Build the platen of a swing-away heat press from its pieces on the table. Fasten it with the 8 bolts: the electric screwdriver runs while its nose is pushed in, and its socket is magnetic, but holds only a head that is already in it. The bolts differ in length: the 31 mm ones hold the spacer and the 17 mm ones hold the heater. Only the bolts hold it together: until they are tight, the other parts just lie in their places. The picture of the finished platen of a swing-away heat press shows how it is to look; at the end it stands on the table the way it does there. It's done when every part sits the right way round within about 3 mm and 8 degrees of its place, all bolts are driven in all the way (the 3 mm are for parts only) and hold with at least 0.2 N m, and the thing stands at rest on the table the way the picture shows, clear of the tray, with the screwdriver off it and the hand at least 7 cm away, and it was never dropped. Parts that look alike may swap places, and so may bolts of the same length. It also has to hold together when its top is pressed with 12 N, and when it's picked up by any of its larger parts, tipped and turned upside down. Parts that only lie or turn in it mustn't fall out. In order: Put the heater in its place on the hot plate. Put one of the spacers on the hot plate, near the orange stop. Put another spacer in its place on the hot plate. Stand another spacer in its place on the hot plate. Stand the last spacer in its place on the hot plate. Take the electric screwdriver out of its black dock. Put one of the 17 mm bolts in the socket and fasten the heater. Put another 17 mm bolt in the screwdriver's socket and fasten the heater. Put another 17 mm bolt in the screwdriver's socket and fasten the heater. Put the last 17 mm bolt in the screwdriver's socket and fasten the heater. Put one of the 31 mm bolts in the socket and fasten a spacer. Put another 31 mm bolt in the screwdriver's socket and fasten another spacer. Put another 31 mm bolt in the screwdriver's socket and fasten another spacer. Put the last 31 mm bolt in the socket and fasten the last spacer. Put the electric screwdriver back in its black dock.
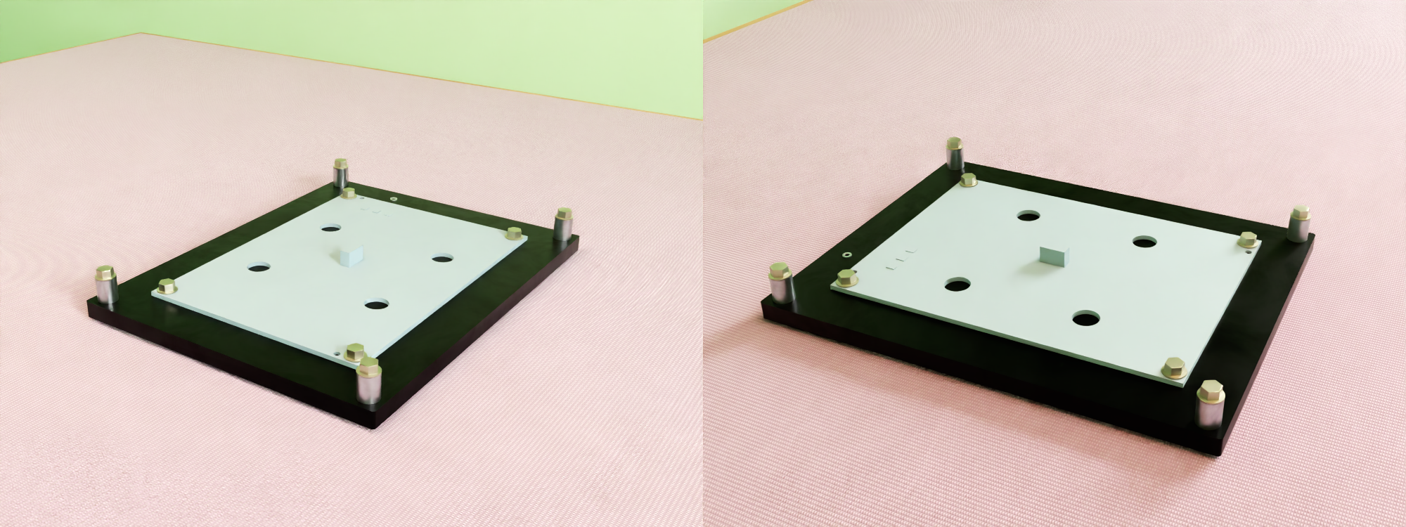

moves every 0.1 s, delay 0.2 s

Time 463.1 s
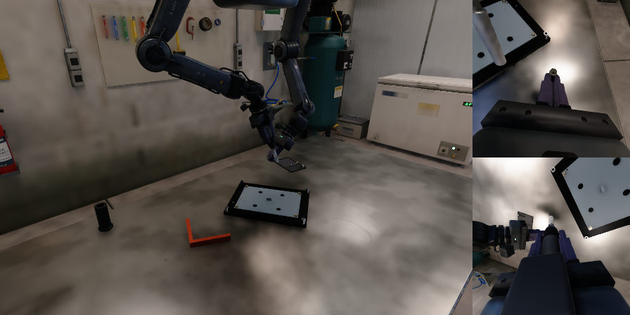C523 R531596517536591519443537427032e435509472 L536630539439573470456500590005e557515593

R486503516503501494500
R497507509502501498500
R502505504
R500501501500500500500
R499500500
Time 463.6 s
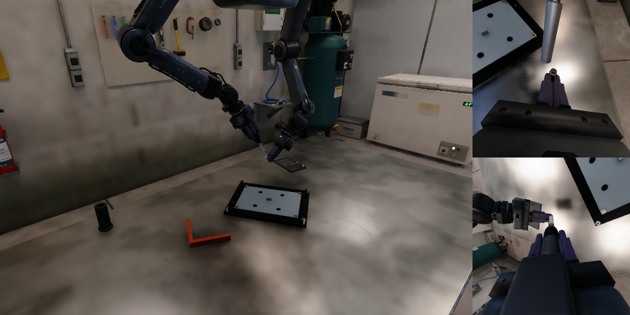C523 R519596527550583525448552432032e426502473 L536630539439573470456500590005e557515593

hold
hold
hold
hold
hold
hold
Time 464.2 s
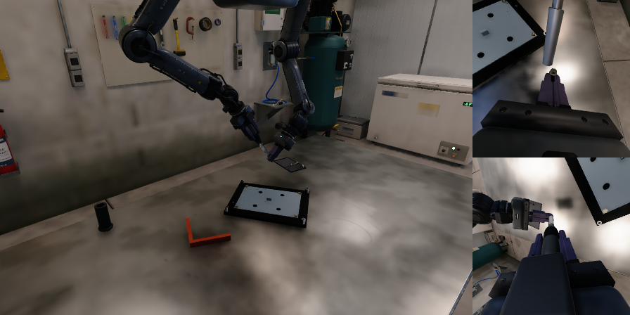C523 R519596528550583525448551432032e426503474 L536630539439573470456500590005e557515593

hold
hold
R500499500500500499500
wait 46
L501499498497503498500
L503497495493506496500
L503495494490507495500
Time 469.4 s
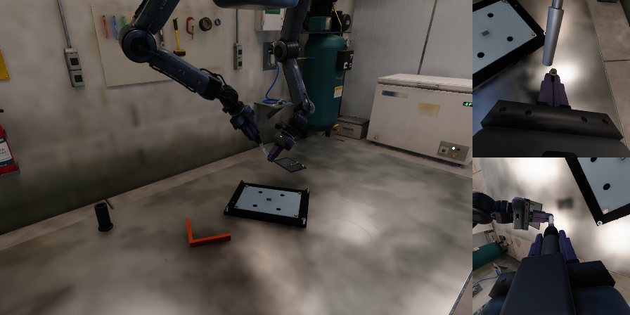C523 R519596528550583525448552432032e426503474 L536630539439573470457501590005e557515593

L503495494490507495500
L503496495490507496500
L503495494490507496500
L501495495494505497500
L498495498498502499500
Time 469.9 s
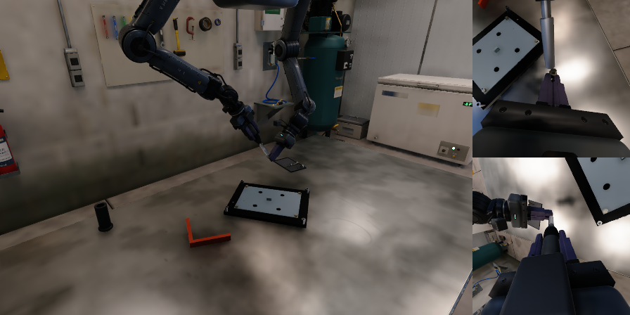C523 R519596528550583525448552432032e426503474 L538628536441573465469519593005e558514596

L498495499
R500500500500499500500 L498496499
R500500500498496499500 L499498498501499501500
R500500499494490497500 L498498498502498502500
R500500500488480494500 L499498498503498502500
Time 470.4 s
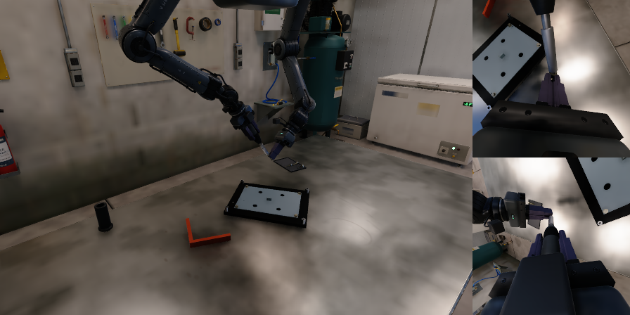C523 R519596528550583525449552432032e426503474 L538625535442573464474525593005e558513598

R500500501482471492500 L500499498503497502500
R500501501480467491500e510504484 L500499498503497503500
R500501501480466491500 L499499500503497503500
R500501500480465491500 L499498499503497502500
R499501501481466491500 L499499501503497502500
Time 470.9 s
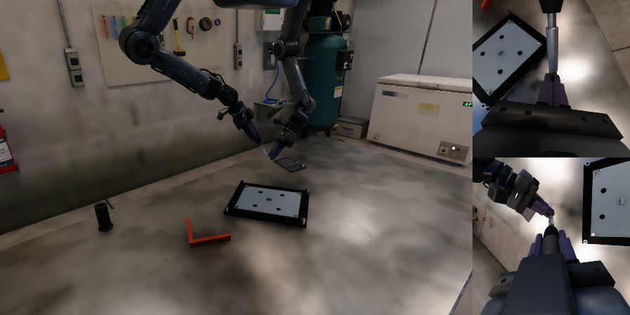C523 R519596527551583524488534407032e429504469 L537625534441573466469519593005e557513597

R499501501484472492500 L500499501502498502500
R500501501489480495500 L500498500502499501500
R500501501499497500500 L500498500502499501500
R499501501509513505500 L499499499501498502500
R499501502515523508500 L500499500501498502500
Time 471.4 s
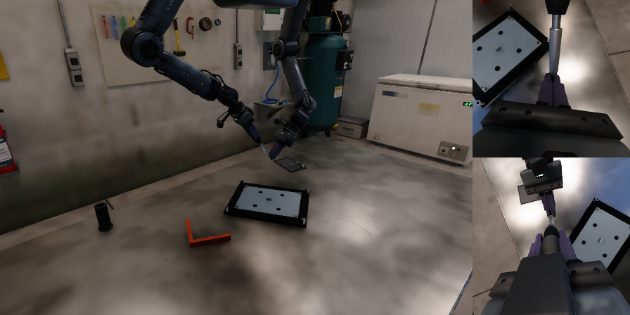C523 R519596527551583525543500410032e433505462 L537625535440573468465513593005e556513597

R500500502518528509500 L500499500502499501500
R500500501518529509500e495499509 L500499500502498501500
R500500501519529510500 L499499501502497502500
R500500501519529510500 L499499501503497502500
R500500501518529509500 L499499501504498502500
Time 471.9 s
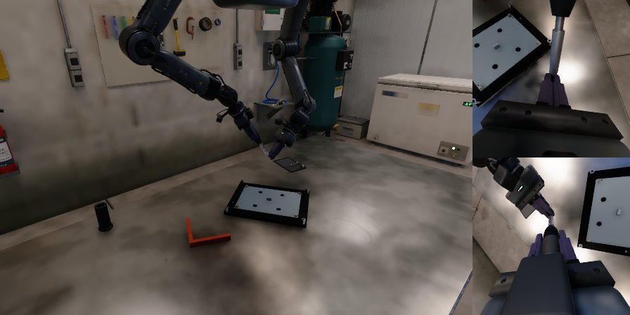C523 R519596527551583524495531405032e430504467 L537625535440573468461508592005e556513596

R499500500516525508500 L499499501504497502500
R500500500513520506500 L499499501504496502500
R500500500507512504500
hold
R500500500
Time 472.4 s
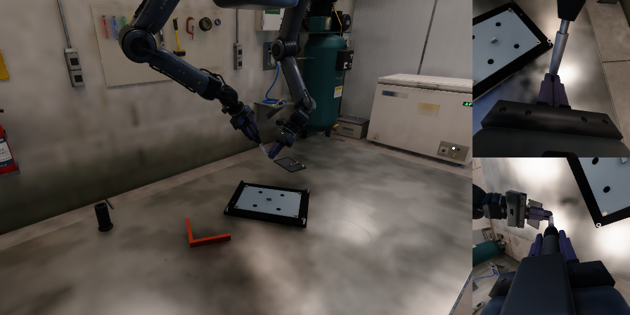C523 R519596528551583524449551431032e426503473 L536624535439573470456500590005e555513595

hold
hold
L500500501
hold
hold
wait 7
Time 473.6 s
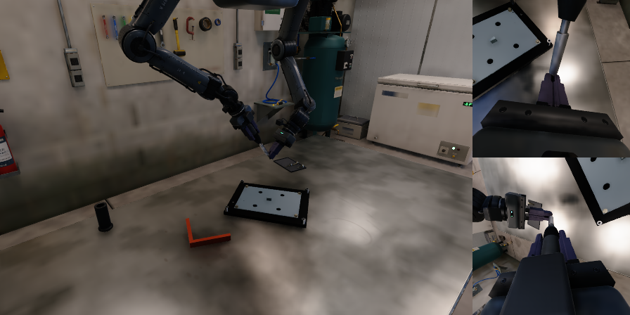C523 R519596528550583525448552432032e426503474 L536624536439573470456500590005e555513595

hold
hold
hold
R500500500500500500500
hold
L500499500
L500500500500500500514
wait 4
R500499500
hold
L506501507501501500500
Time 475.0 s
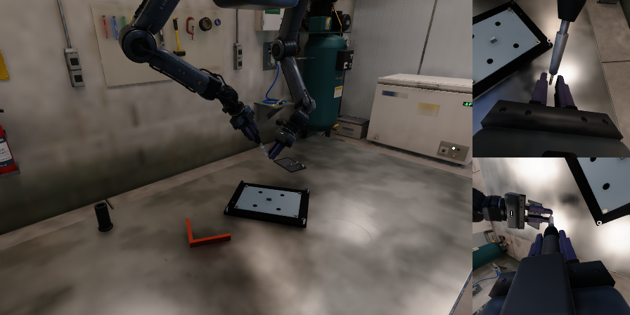C523 R519597528550583524448551432032e426503474 L536624536439573470456500590019e555513595

R500499499 L515502516501502499500
R504499491500500501500 L523503521503506493500
R507499479499499502500 L526504521505513487497
R511499464498499503500 L527505517505518483507
R516499455497499504500 L528505514505520480500
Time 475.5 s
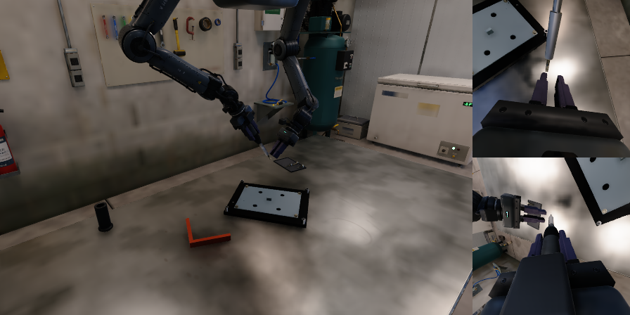C523 R520596526550583524448551432032e426503473 L542625542441577475460500592019e557513598

R518498452497499505500e512502474 L526504514504522479500
R517497453497499505500 L524504513502523481505
R517497453497499505500 L520503511500525484500
R517497453497498505500 L517503509498528487500e531496509
R518497453497499505500 L513503506498529491500
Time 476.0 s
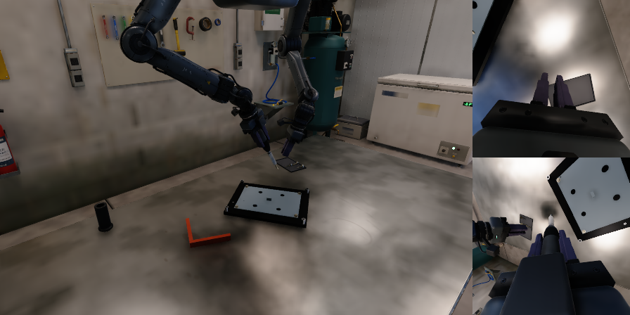C523 R528596503542588521445543428032e431503461 L557628550467595500499500600016e564509608

R518497452497499505500 L511503504498529494500
R516497453497499505500 L508503504498530496500
R516498453497499505500 L508503504498530496500
R517500453497499505500e528505482 L508503503497530497500
R518500452497499505500 L508502503497530497500
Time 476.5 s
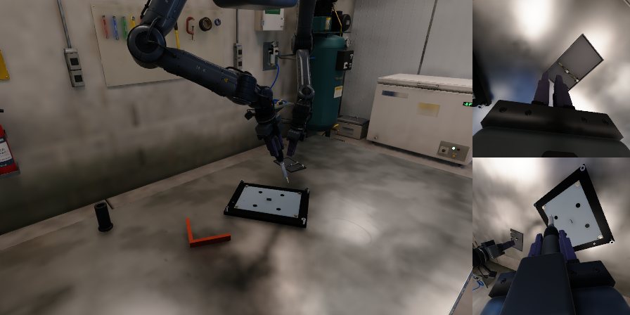C523 R537595479533593517443534425032e441505451 L563630554485599508548500588014e580508609

R517499452497500505500 L508502503497530497503
R515499454497500505500 L507503502497530498500
R513505461497499505500 L507503502497530499500
R511513470498499503500 L507503502496530499500e522497492
R507517482499500502500 L507503504496530500495
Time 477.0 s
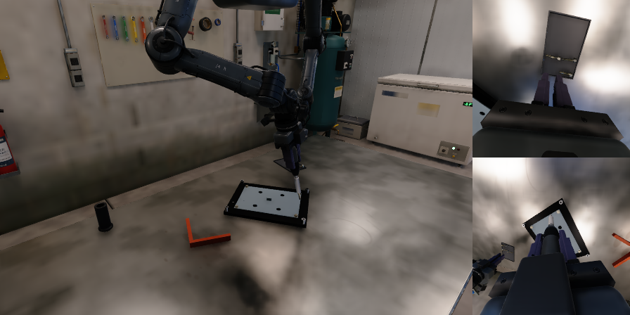C523 R547595450523597511441523422032e457507442 L568631556497600508591500541014e593508606

R503518491 L506503503496530500500
R501512498499500500500 L506503501496529500500
L505503502496530501500
R500499500 L506503502496530502500
R501499499 L507503502497530502500
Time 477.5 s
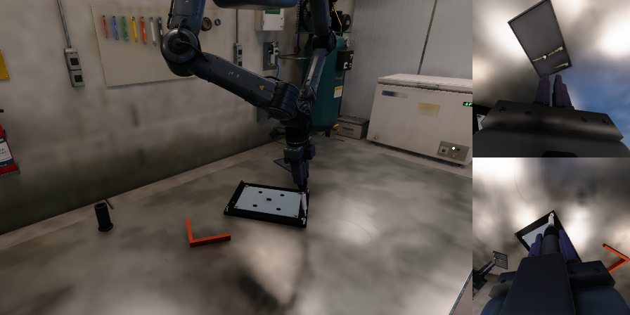C523 R551603441519598510441519421032e466508441 L572633557500600501599500489012e604506602

L506502502497530502500
L505502502497529502500
L505503503497528502503e515496489
L505503503498527503500
L504506501499520502500
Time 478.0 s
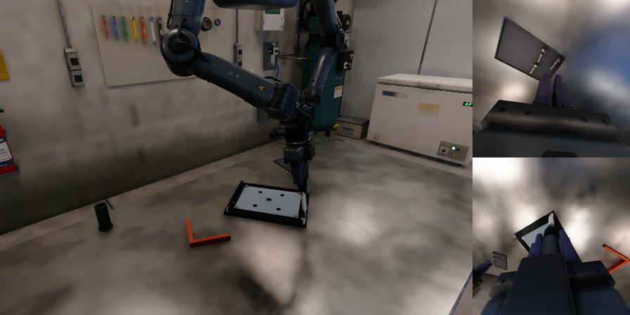C523 R551603441519598509441518421032e466508441 L575634559495600496577501436012e612504598

L501510501499511502500
L499509500499504501496
L500504500500501500500
L500500500
L500499499500499500506
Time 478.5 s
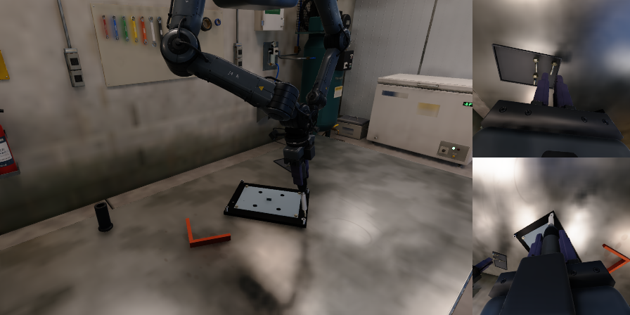C523 R550603441519598509441519421032e466508441 L577638560490599495548500412015e615505593

hold
L500500500500500500500
hold
hold
hold
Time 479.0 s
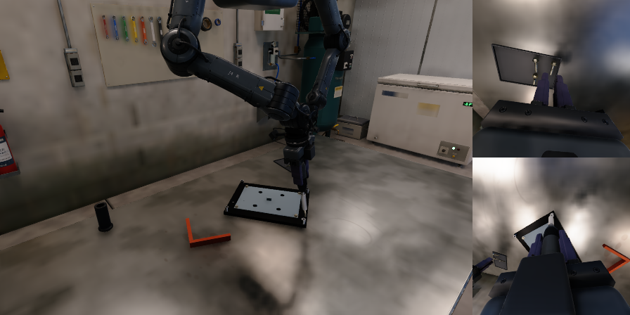C523 R551603441519598509441519421032e466508441 L577638560490599495548501412015e615505593

hold
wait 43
R499502501 L499507499500501500500
R498506503 L497517498500503500500
R497507504 L497518498500503500500
R498506503 L499512499500502500500
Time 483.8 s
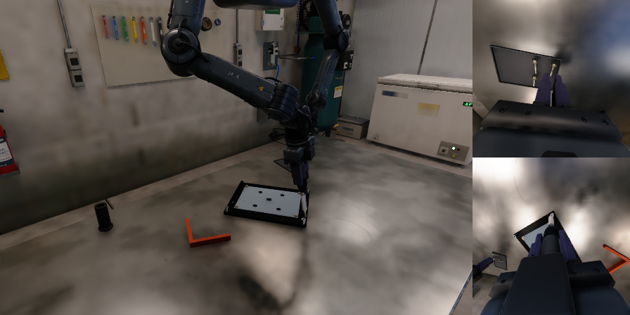C523 R550604442519598509441519421032e465509441 L576641560490599495547501412011e614505592

R500505501 L502508500
R500504500 L501506500
L500505500
R499501499 L500506500
R498501499 L499504502
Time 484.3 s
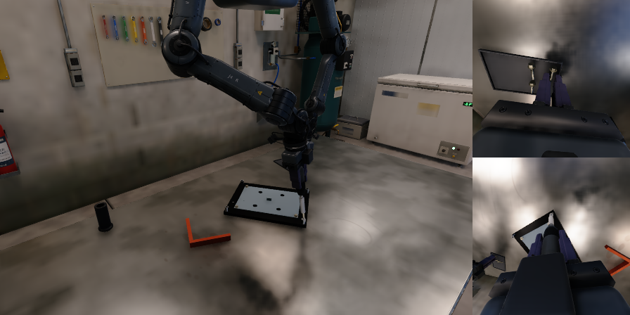C523 R550607442519598509441519421032e466509442 L576647559489599495545501411011e609509588

L498501504
R502500502499500502500 L497500505
R507498503497500506500 L499501502
R510498504496500508500 L501502500
R512498505496500508500 L501502499500500500489
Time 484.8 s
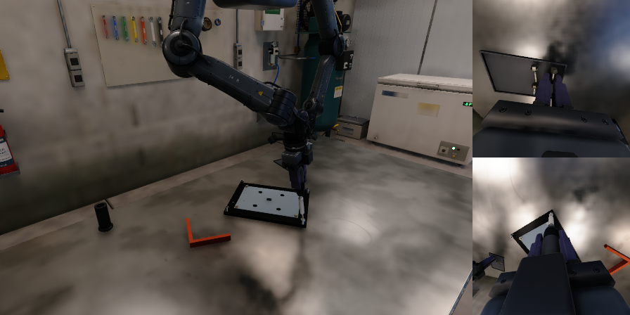C523 R550608443516598508441516421032e466509442 L575648561489599495545501411011e608510588

R511499506496500508500 L500502500
R511499506496500507500
R508499504498500505500
R504499502499500503500
hold
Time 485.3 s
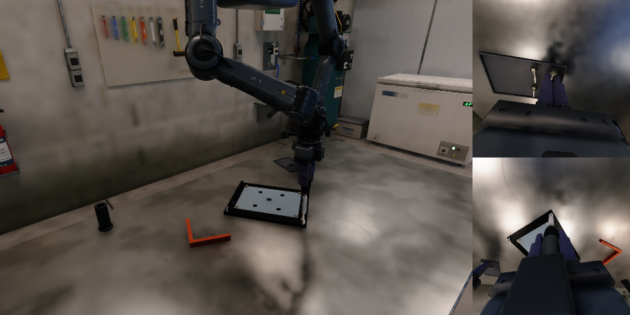C523 R555607445502600501439502420032e479512445 L575649561489599495545501411005e607511587

hold
hold
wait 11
R501501500
R502503501
R502504501
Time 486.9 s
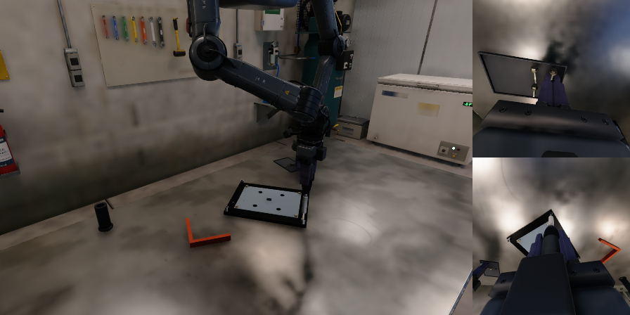C523 R556607446500600500439500421032e482512446 L575649561489599495545501411005e607511587

R502503501
R501503500
R500503500
R499502499
R498501499
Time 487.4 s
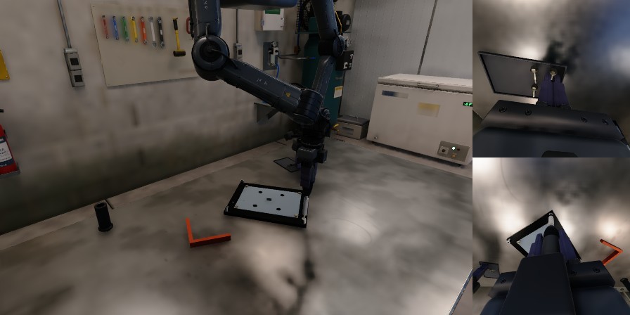C523 R557610446500600500439500420032e484512446 L575649561489599495545501411005e607511587

R498500498
R498500499
R499500498
hold
R500500499
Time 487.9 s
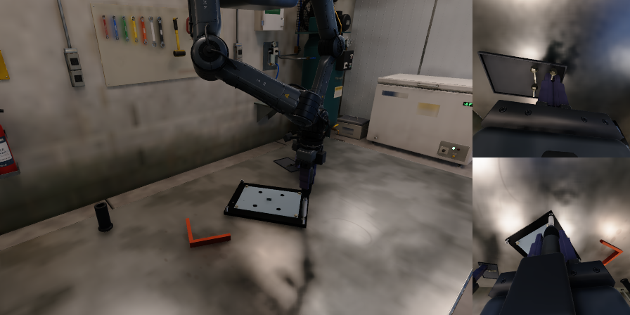C523 R556611446500600500439500421032e483512446 L575649561489599495545501411005e607511587

R501501501
R501501502
R501501502
R501502502
hold
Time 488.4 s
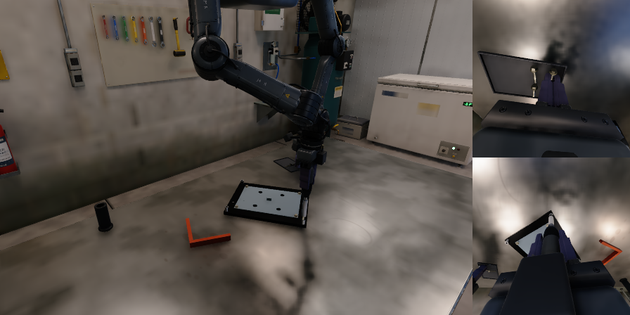C523 R556610446499600499439499420032e483512446 L575649561489599495545501411005e607511587

hold
R500502501
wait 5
R500501502
R500498502
R499497502e498498497
R499496501
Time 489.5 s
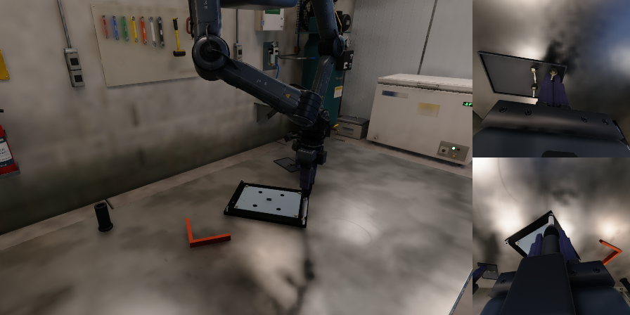C523 R556610446499600499439499421032e484512446 L575649561489599495545501411005e607511587

R500497500
R500500501
R500502500
hold
R501500498
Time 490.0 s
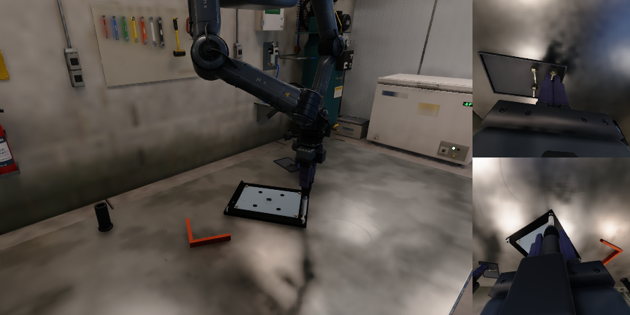C523 R556610446500600500439500421032e483512446 L575649561489599495545501411005e607511587

R502500498
R502501498
R502501498
hold
R500500500
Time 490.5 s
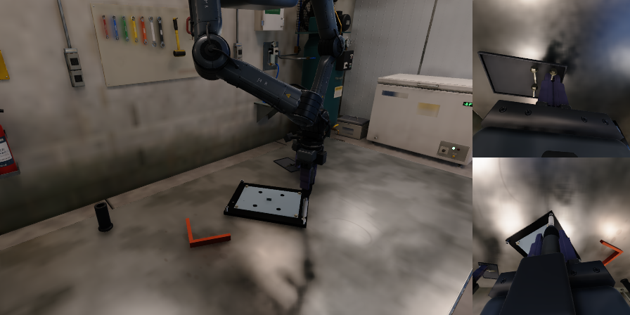C523 R557611446500600500439500420032e484512446 L575649561489599495545501411005e607511587

R499500501
R498500502
hold
hold
hold
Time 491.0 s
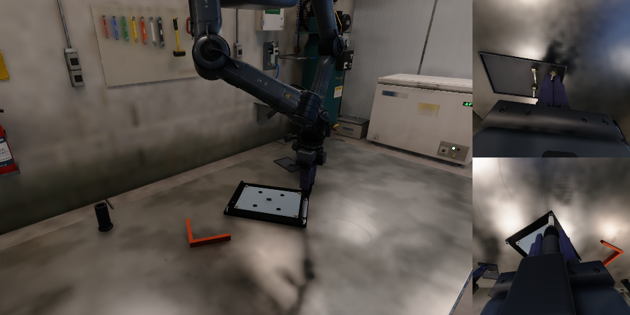C523 R556611446500600500439500420032e484512446 L575649561489599495545501411005e607511587

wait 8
R501501500 L500492499
R501503500 L499482499
R501504500 L501474500500499499500
R500503500 L500470499500496499500
R500503500 L499477498501488499500
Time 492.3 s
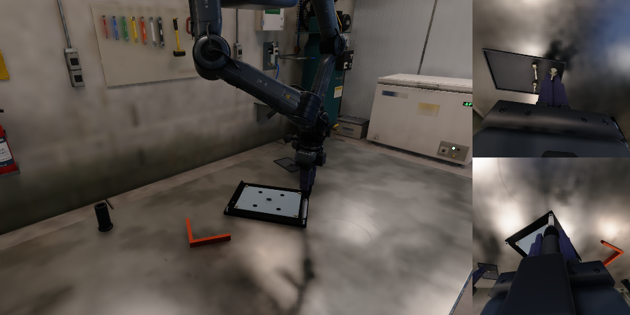C523 R556612446500600500439500421032e484512446 L575645561489599496545501411005e610509589

R500503500 L497488498501479499500
R499503500 L495494498502474498500
L496496498502471498500e491502508
R499503500 L496498498502470498500
L497498499503470498500
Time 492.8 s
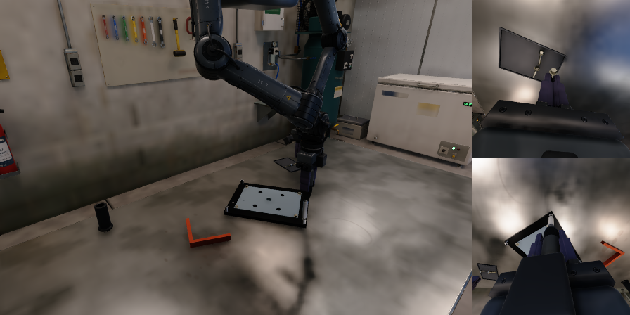C523 R557613446500600500439500420032e485512446 L574635560494600495569501427005e612504598

R499503501 L495497499503470498500
L495498498503470498500
R499503500 L495498498504470499500
R499504500 L495497498504470500500
L494497498503470500500
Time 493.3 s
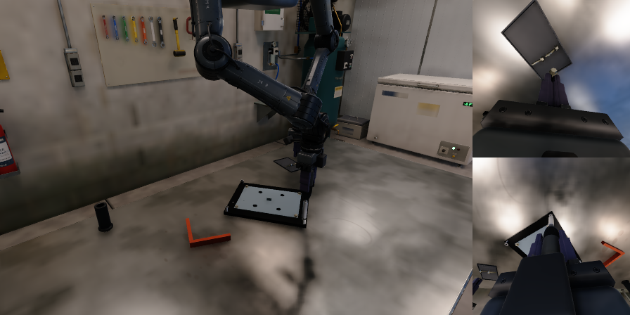C523 R557613446500600500439500420032e485512446 L572633558500600499597500478005e604505602

L494498498503470500500
R499503501 L494498498503470501500e484503505
L494498498503470501500
L494497498503470502500
R499504500 L493497499503470502500
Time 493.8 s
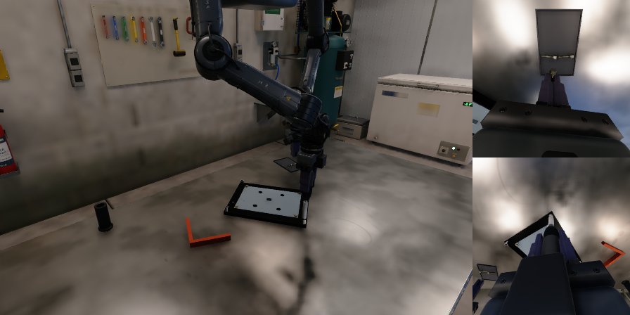C523 R557613446500600500439500420032e485512446 L568632557498600505593500536005e595507606

L494498498503471502500
L494498497502471503500
R499504501 L494498497502470503500
L494497497502470503500e478499505
L494497496501470503500
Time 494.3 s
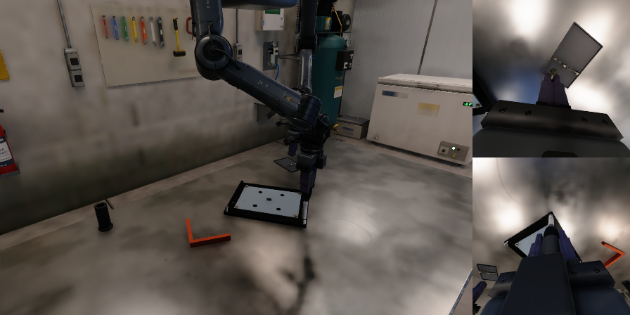C523 R557614446500600500439500420032e485512446 L565631555490599507558500581005e582508609

R499504501 L495497497500470503500
L493497496500470503500
L492497495500471504500
L488497493499473508500e476499498
R499504501 L482497490497475514500
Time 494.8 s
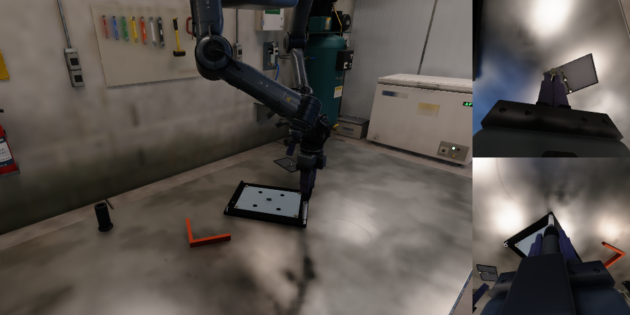C523 R557614446500600500439500420032e485512446 L562629554482598502508500600005e568507612

L475496486495480520500
L468494483492487524500
L466496482490492524500
R499504500 L465500482490495522500
L470504485493497515500
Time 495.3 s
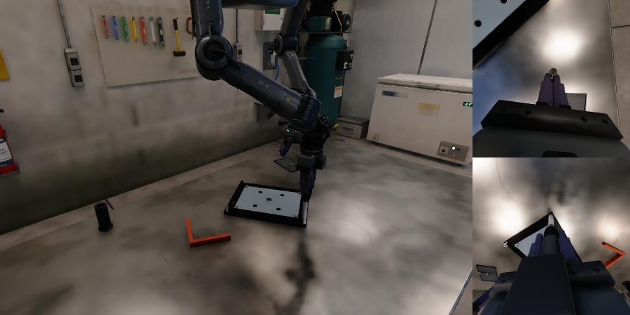C523 R557614446500600500439500420032e485512446 L550627546456588482461500592005e558509606

R499504500 L479508489497499507500
L488508495
hold
R499504500
hold
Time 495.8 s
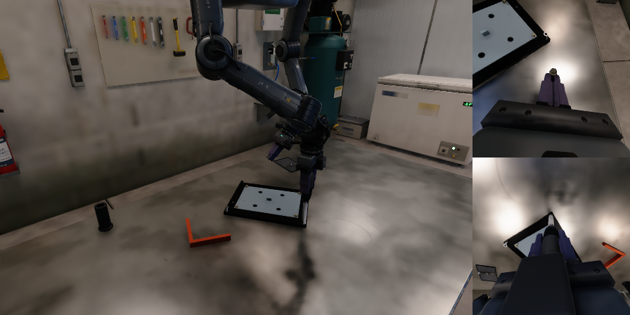C523 R557615446500600500440500420031e486512446 L536629539438573470456499590005e560515595

L500500500
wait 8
R499502501
R499494500
R498486499500500499500
R494481497502500496500
